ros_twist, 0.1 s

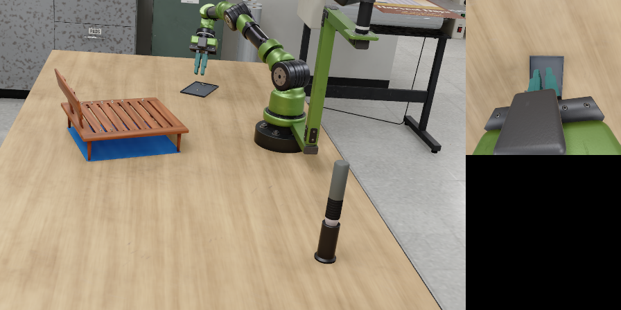R 229 -451 78, 13 48 -87, 97 -26 0, 12. Camera 432 1802 748, -14 -90 -40, -99 11 10

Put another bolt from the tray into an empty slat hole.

twist: {linear: {x: 0.000, y: 0.000, z: -0.060}, angular: {x: 0.00, y: 0.00, z: 0.00}}
gripper: {position: 0.012}
